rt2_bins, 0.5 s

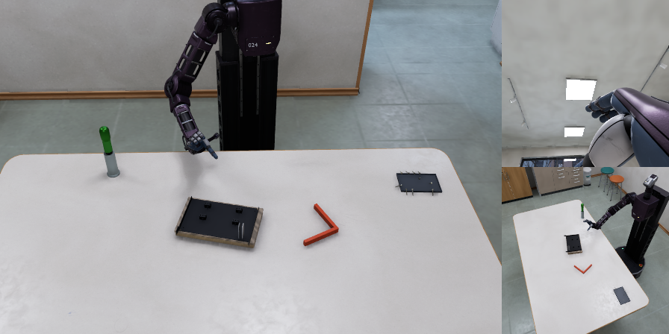R 535 -282 199, 94 31 12, 3 -43 90, 81, tips 13 -11 103, 18 89 104, 3 90 105, -10 90 102, -23 88 86. Base. Camera 1907 -467 1328, -73 18 -66, 23 97 1

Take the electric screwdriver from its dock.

0 101 64 117 192 125 99 0 128 128 128 128 128 128 128 128 128 128 128 128 128 128 128 128 128 128
